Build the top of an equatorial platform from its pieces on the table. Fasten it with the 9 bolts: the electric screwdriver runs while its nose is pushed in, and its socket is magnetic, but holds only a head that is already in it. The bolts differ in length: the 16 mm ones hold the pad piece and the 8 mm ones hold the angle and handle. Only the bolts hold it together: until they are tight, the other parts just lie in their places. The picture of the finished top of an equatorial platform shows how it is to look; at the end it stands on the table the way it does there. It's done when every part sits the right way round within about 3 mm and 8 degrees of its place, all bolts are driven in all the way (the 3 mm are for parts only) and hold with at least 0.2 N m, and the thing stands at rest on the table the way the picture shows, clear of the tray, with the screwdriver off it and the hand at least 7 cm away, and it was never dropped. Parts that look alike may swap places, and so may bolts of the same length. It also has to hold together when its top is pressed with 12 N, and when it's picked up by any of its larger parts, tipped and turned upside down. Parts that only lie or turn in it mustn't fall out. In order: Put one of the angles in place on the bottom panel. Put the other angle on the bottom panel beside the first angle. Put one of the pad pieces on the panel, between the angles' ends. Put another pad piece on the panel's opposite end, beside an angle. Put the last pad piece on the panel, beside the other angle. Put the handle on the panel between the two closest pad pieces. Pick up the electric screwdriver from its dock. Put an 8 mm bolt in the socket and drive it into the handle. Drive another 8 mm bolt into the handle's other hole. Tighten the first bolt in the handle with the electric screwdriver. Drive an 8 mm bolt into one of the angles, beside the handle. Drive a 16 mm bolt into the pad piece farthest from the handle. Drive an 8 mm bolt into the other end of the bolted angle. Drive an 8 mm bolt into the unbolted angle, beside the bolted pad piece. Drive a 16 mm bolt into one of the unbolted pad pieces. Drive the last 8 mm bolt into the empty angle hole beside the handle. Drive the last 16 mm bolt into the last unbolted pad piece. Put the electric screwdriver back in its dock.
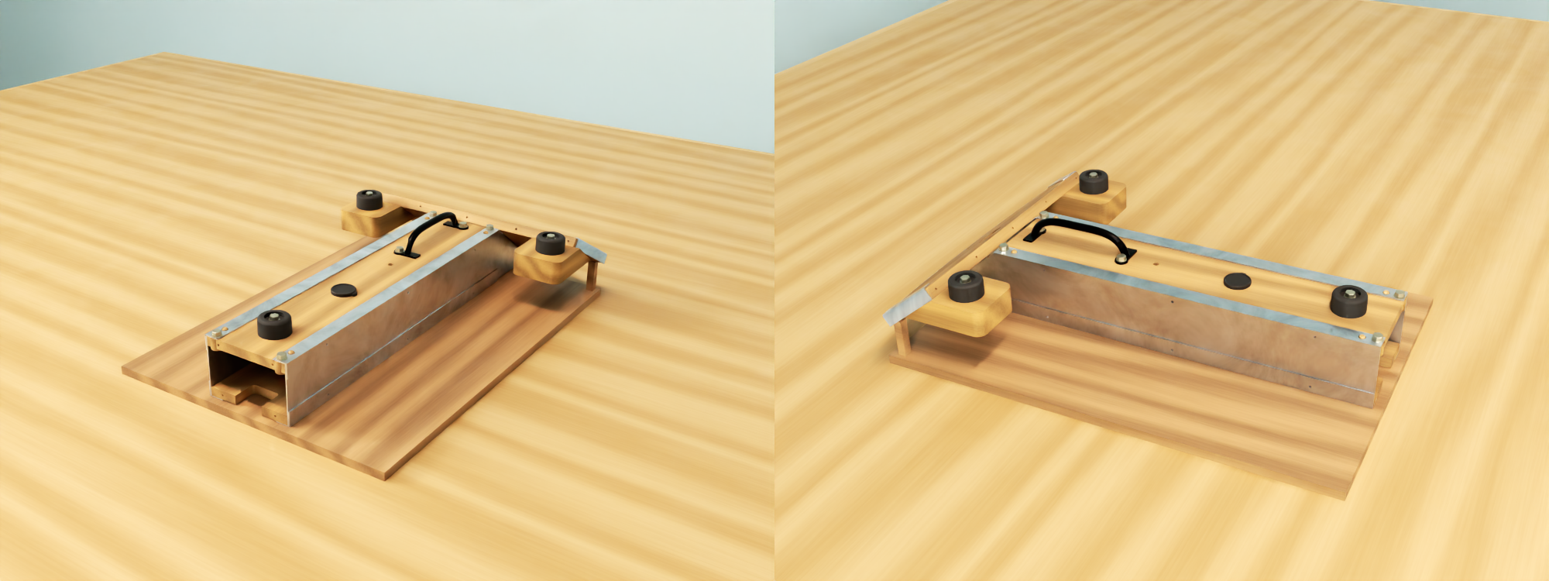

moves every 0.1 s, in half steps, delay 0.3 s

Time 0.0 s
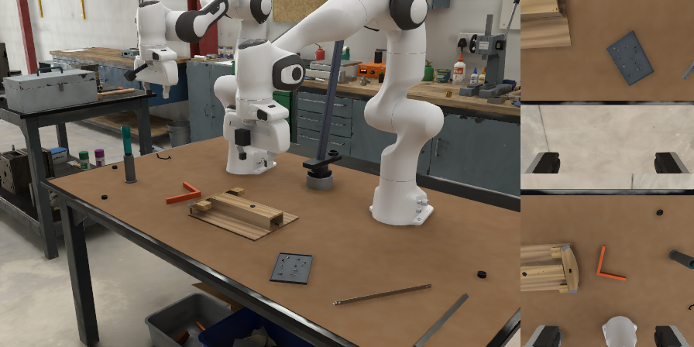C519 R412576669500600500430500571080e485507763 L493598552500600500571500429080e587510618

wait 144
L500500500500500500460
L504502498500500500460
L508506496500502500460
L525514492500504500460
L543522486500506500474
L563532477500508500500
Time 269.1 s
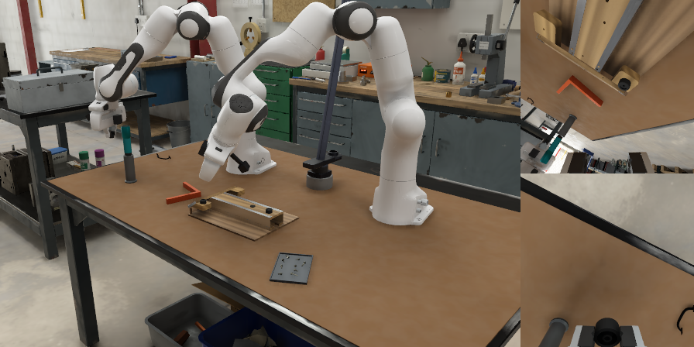C519 R341633769499600499534501594021e438519745 L456628630458577548474541413034e565517631

R506420489496502499500 L527462473555492540500
R519434474491506498500 L524468478547496534500
R534454456487510497500 L520476483537498528500e480514481
R551474436480514496500 L512486489523498519500
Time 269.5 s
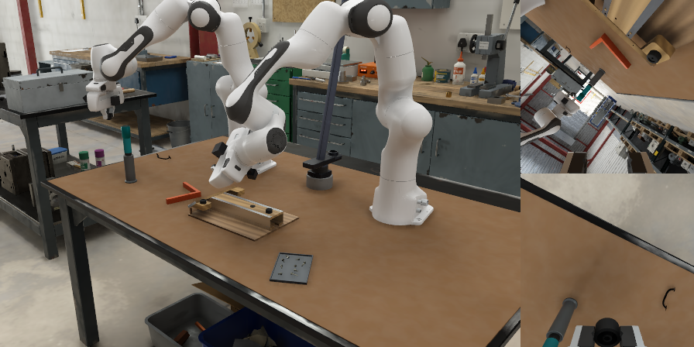C519 R341612769500600499534501594021e450512754 L463619625434530569461565435034e570515621

R560486425477518496500 L507494495514500512500
R563494417474520497500
R564498413473520498500e555496556
R566500414472520500500
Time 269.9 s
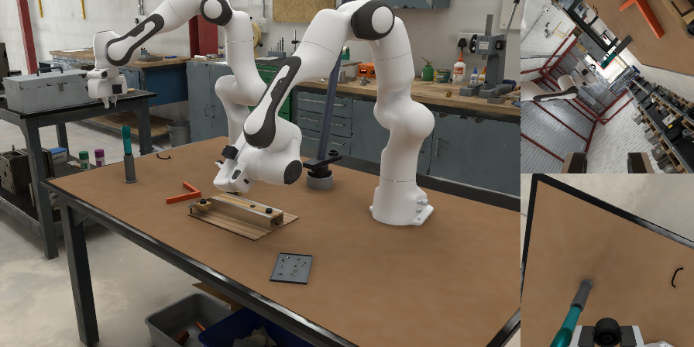C519 R347604760501599490541509591021e459509760 L466615621429504571452570448034e567517619

R566502414472520500500 L500500500
R567500413472520500500
R566500412472520500500
R564498413473518495500
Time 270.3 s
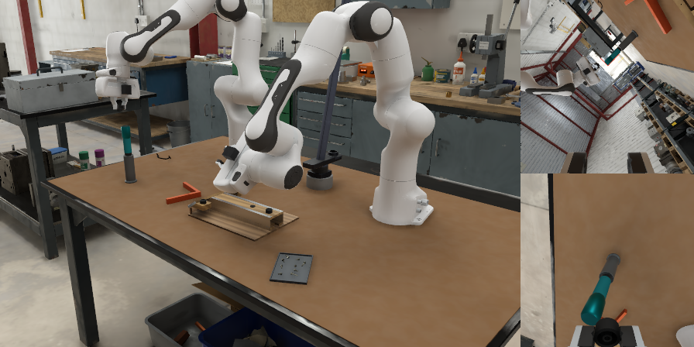C519 R361603743499596472554525580021e471508772 L466614621430500571450571450034e566518618

R564498413476516488500
R566498414478514479500
R568500416478512474500e501506521
R568500416479508469500
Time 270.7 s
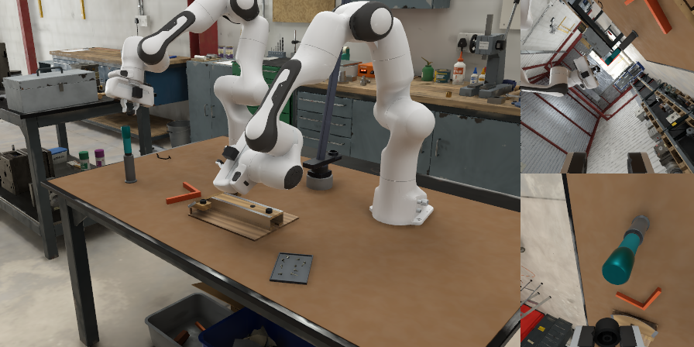C519 R375603724494588454565539565021e481509781 L466614621430500571450571450034e566518618

R566500412477508468500
R565500409477508468500
R564498407476508467500
R564498410476508467500
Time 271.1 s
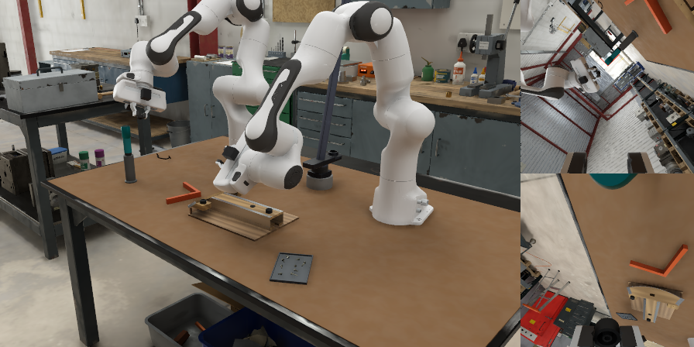C519 R389602706504580441578535552021e482511785 L466614621430500571450571450034e566518618

R566498412476508467500e463500498
R566498414477508468500
R568498416480504465500
R569498417484500460500
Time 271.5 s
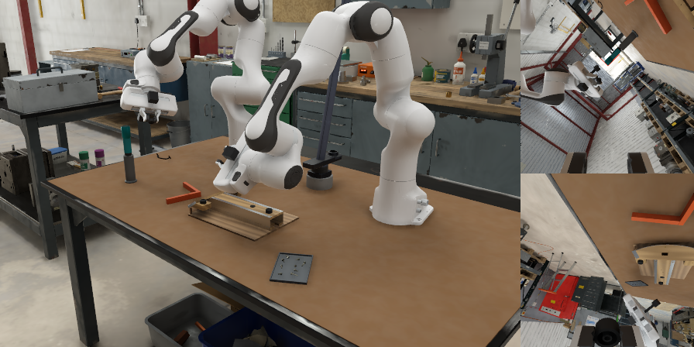C519 R403602687517567428588523542021e477510784 L466614621430500571450571450034e566518618

R569498420487496456500
R574498424493492452500
R576498428495490449500
R577498429498488449500
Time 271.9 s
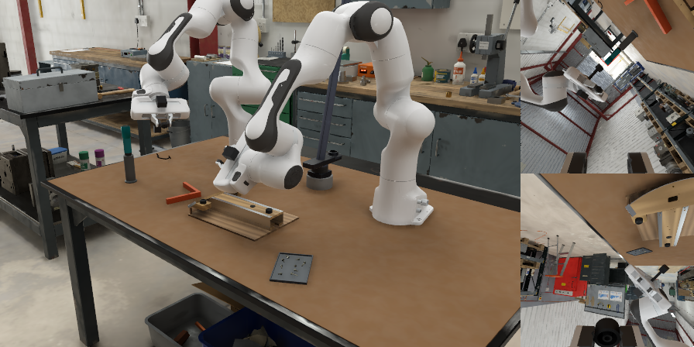C519 R417602669529550419593505536021e469510780 L466614621430500571450571450034e566518618

R576498431499488448500
R574496429501488449500
R573498428501490449500
R572502429503490450500
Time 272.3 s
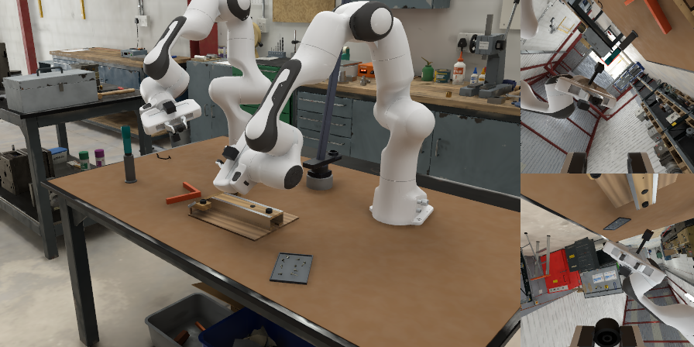C519 R436601651552531421584468543021e465508760 L466614621430500571450571450034e566518618

R565508437501490454500
R552518450502492463500
R537532465502496473500
R521544481500498484500e516526425
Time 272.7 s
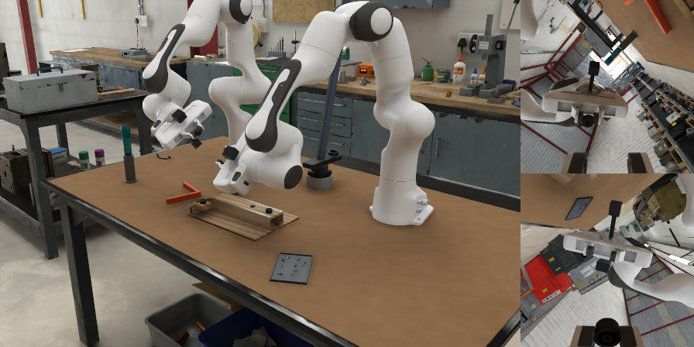C519 R449601638565514426566442547021e466509744 L466614621430500571450571450034e566518618

R508550491
R501546496
R498536499
R498522499
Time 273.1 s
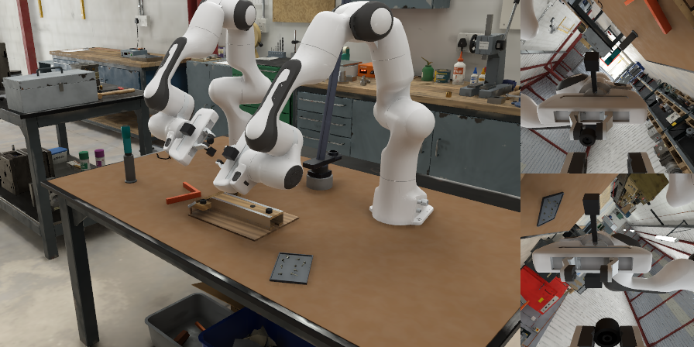C519 R458607631570501429551429549021e469513727 L466614621430500571450571450034e566518618

R499512502
R500504500
hold
hold
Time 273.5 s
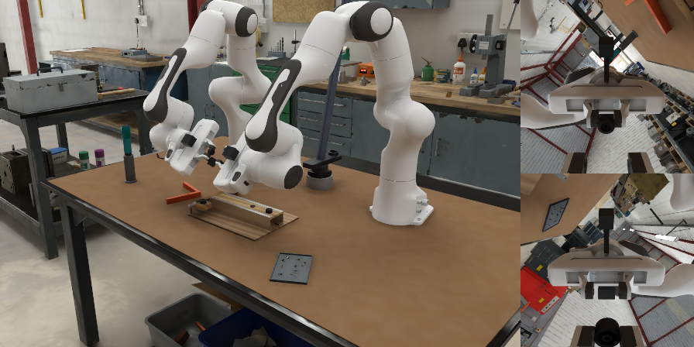C519 R458614630570500429551429549021e470517719 L466614621430500571450571450034e566518618

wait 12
L497500503
L491500508
L483502517
L475502526
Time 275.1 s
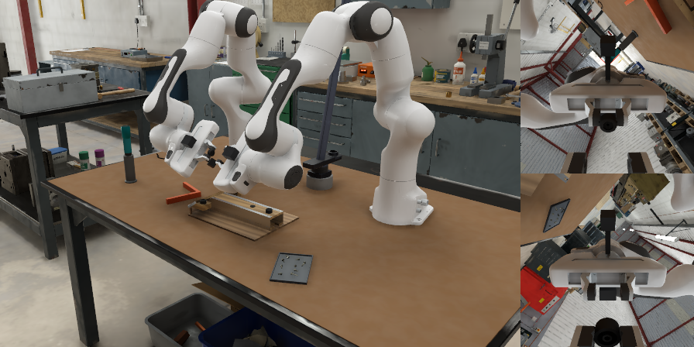C519 R458615630570501429551429549021e470518719 L466614621430500571450571450034e566518618

L472500531
L473500527
L479502519
L488502511
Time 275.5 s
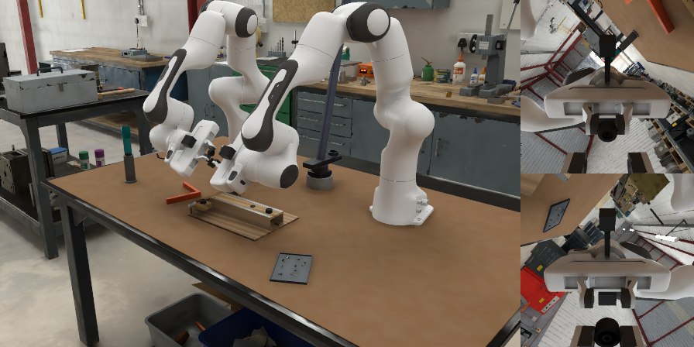C519 R458615630570501429551429549021e470518719 L462614625430500571450571450034e564519619

L495498503
L499498502
hold
hold
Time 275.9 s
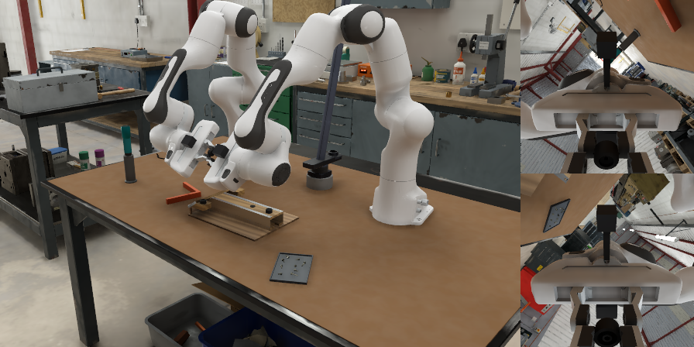C519 R458615630570501429551429549021e470518719 L459615629430500571450571450034e563519620

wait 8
L497498500
L497498500500500500493
hold
hold
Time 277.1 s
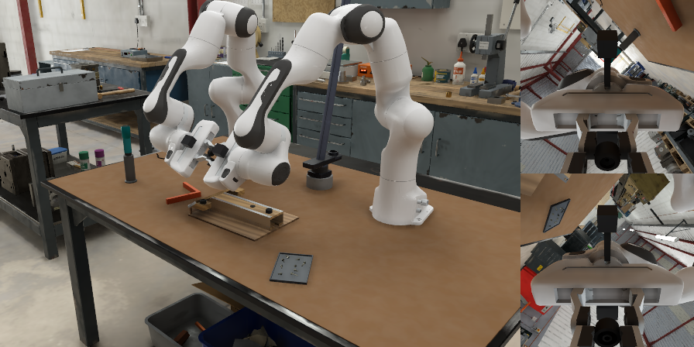C519 R458615630570501429551429549021e470518719 L458614629430500571450571450034e563519620

L500500500500500500504
L500500500500500500493
hold
hold
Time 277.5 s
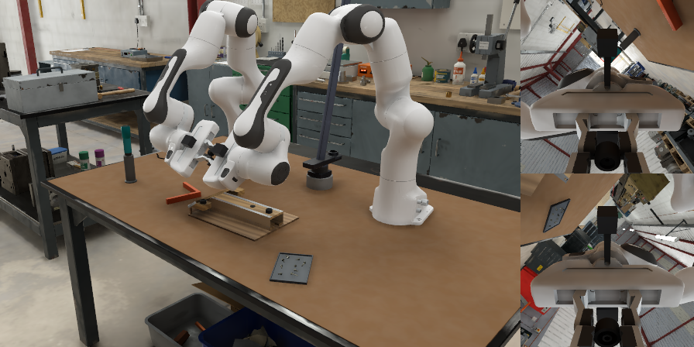C519 R458615630570501429551429549021e470518719 L458614629430500571450571450027e563519620

L500500500500500500493
hold
hold
hold
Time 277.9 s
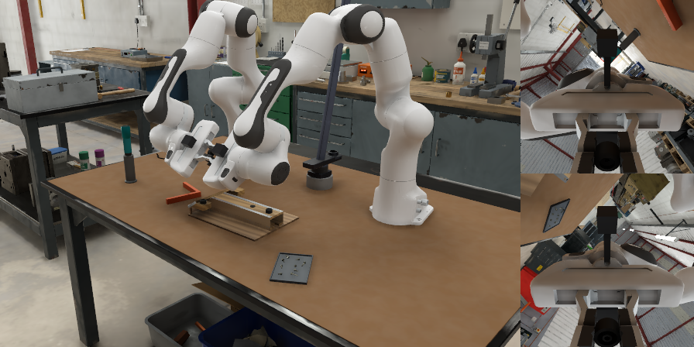C519 R458615630570501429551429549021e470518719 L458614629430500571450571450021e563519620

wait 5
R500500500500500500514
hold
hold
hold
R499500502
R494500508
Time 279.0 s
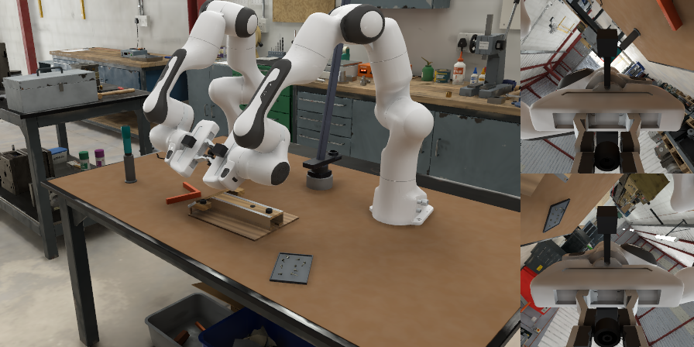C519 R458615630570501429551429549035e470518719 L458614629430500571450571450021e563519620

R483500517
R471498528
R465498533
R473500527
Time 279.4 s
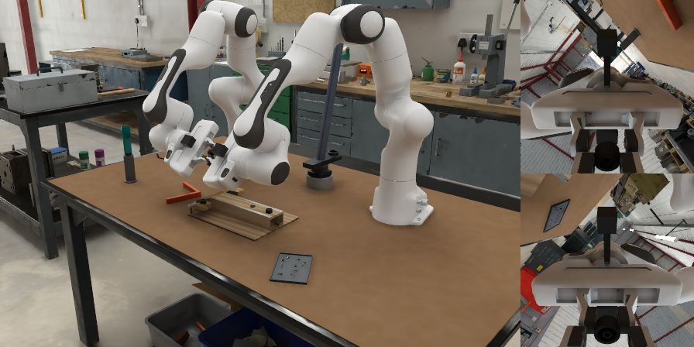C519 R457615632570501429551429549035e470517719 L458614629430500571450571450021e563519620

R487500515
R495500506
hold
hold
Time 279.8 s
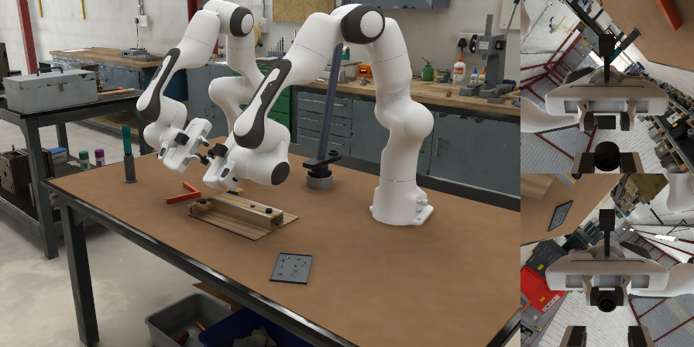C519 R452614637570501429551429549035e467517720 L458614629430500571450571450021e563519620

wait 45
R500494500 L500502503498500496500
R500486500 L502506507495502491500
R499470502 L507512516489506478500
R496456505500502503495 L510520526481508466500
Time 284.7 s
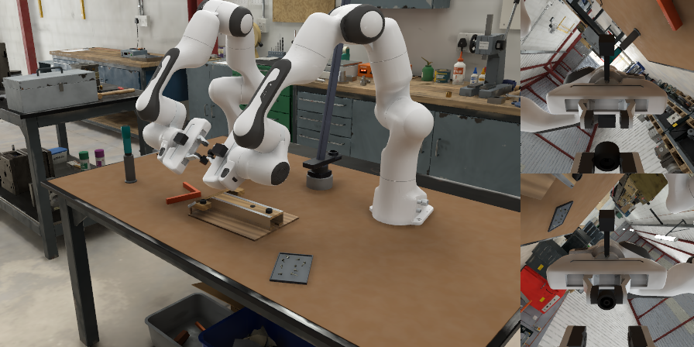C519 R451614637570501429551429549035e467517721 L458614629430500571450571450021e563519620

R487448513498504512500 L513528537472510453500
R475450524496508520500 L518532541465514445500
R461466541496514536500 L521534544462516442500
R448482556495518550500 L523536545459516446500
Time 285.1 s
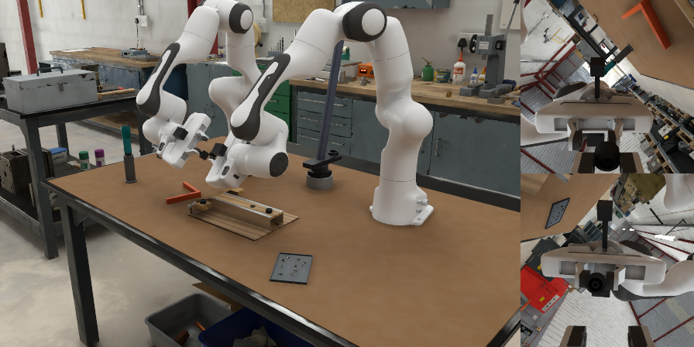C519 R451609638570501428552430549035e467514727 L459617632433515573459574447021e565517623

R437496567495522559500 L523536548457518449500
R430502572499522561500 L524538549456520453500
R427504575503522562500e507510626 L524542549454522459500
R427502575505518559500 L526546550451524465500
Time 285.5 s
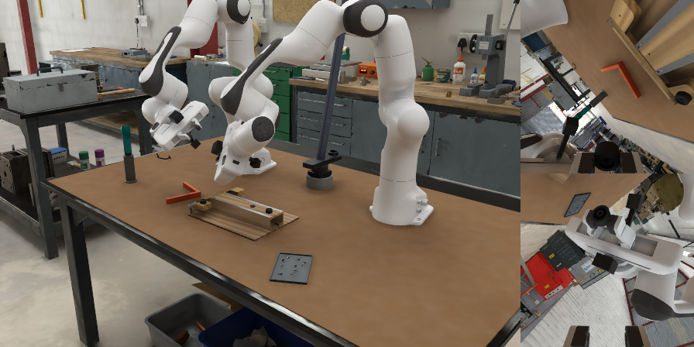C519 R441601648558517420575451544030e464508758 L464625642459561568484568429021e569515630

R426502574511514553500 L528548554448526472500
R426502571516510547500 L529550556446526481500
R423502571518506541500 L527552559445524491500
R421504573519504537500 L524552556450522497500e490516559
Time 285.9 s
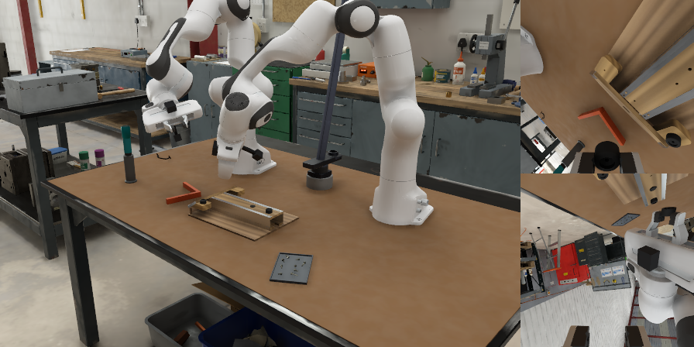C519 R426602664534538414594488532030e468510780 L470634652491589546488544411021e566517637

R423504574517504535500 L520552545460516501500
R423504574519504534500 L513548531472510503500
R423504574519502534500 L507540516485506503500
R423504574519502534500 L504530508
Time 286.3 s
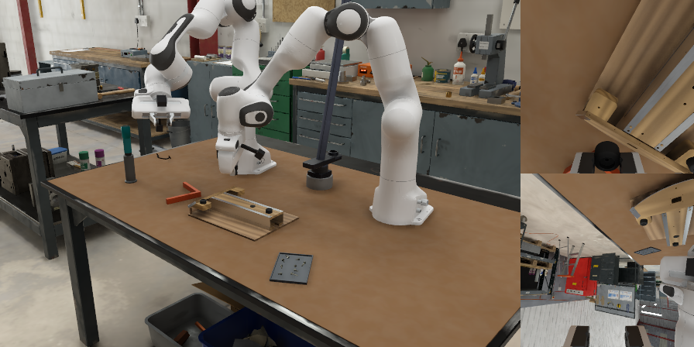C519 R412602677518553417595510528030e473511786 L474643663502599514476514404021e564519645

R429502576521502531500 L502518501
R438502581522500526500e522498495 L500510500500500500500
R450502591522498521500
R461504600523496516500
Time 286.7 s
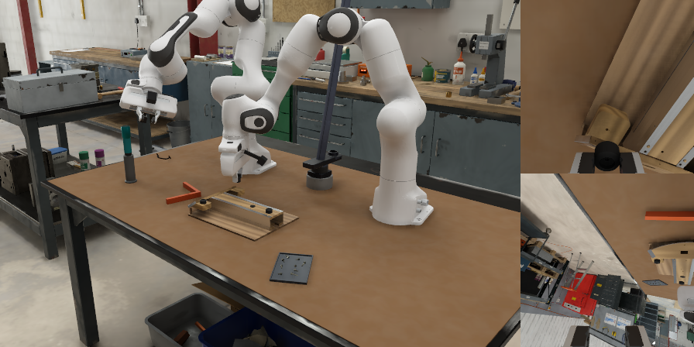C519 R396602693502565424591531529030e478511787 L476651667500600500471500404021e561523652

R470502602525496513500
R471502603525494510500
R473502605525494510500
R471502606525494510500
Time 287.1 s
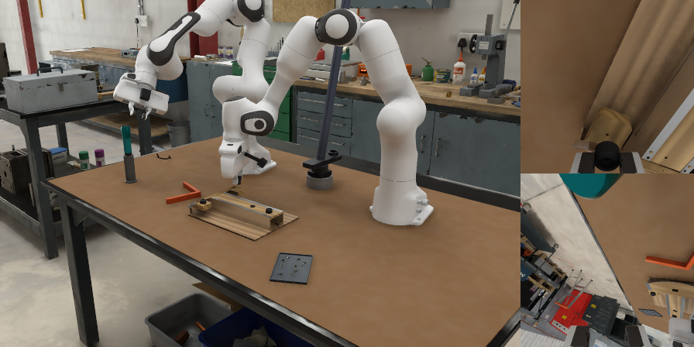C519 R384603715491577437583541538030e487511786 L476653667500600500471500404021e560523652

R471502606524494512500
R470504608525494510500
R476504610525494510500
R484504609525492508500e504498493
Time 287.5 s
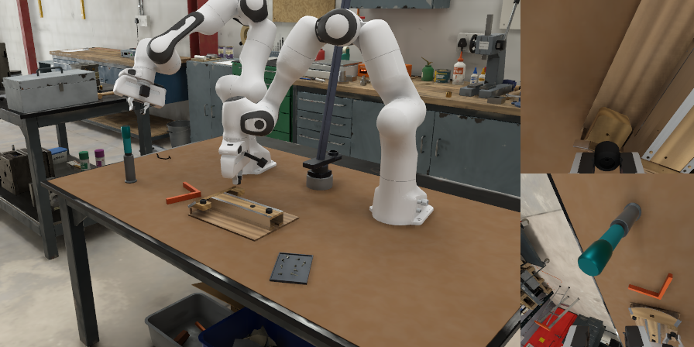C519 R378603737486586451578540549030e491511783 L476653667500600500471500404021e560523652

R494504607524490502500
R507506604525488498500
R521504603526486493500
R531502604525484489500
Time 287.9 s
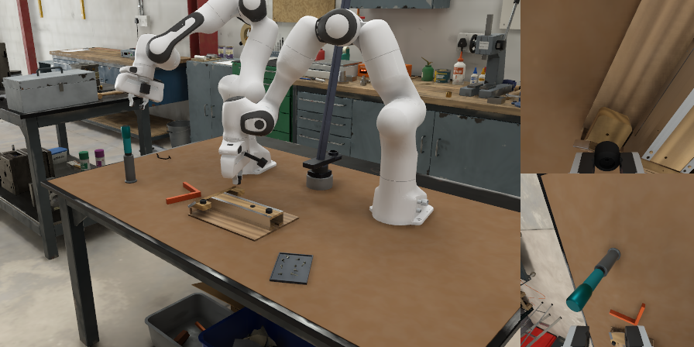C519 R374603757482591463572537558030e492511782 L476652667500600500471500404021e560523652

R538502602526484488500
R537502599527484486500
R535506589526484488500
R531514578522486489500
